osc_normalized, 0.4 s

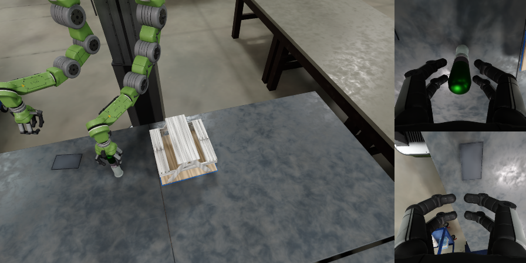R 462 -401 988, 0 0 -100, 100 0 0, 13, tips 18 -14 131, 18 14 130, -18 15 131, -18 -14 131. L 594 -19 901, 3 -5 -100, 0 100 -5, 51, tips 18 34 147, 18 -33 147, -18 -33 147, -18 35 147. Base. Camera 1208 404 1909, -62 1 -78, 0 100 0

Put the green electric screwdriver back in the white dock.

[0.000, 0.000, 0.000, 0.000, 0.000, 0.000, 0.80, 0.000, 0.000, 0.000, 0.000, 0.000, 0.000, 0.000, 0.000, 0.000, 0.000, 0.000, 0.000, -0.004, 0.000, 0.182, 0.000, 0.000, 0.000, 0.04, -0.005, 0.014, 0.000, 0.000, -0.013, 0.000, 0.000, -0.013, 0.000, 0.000, 0.012, 0.001, 0.000, 0.000, 0.000]
